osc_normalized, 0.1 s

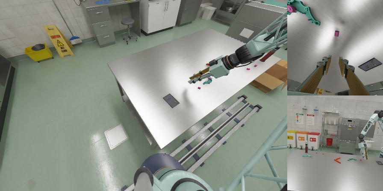R 726 281 80, -8 51 -85, -98 -17 -1, 36. Base. Head 38 56. Camera 36 254 666, 44 35 -83, 62 -79 0

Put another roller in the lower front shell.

[-0.008, 0.019, -0.019, 0.107, 0.021, 0.002, 0.59, 0.000, 0.000, 0.000, 0.000, 0.000]
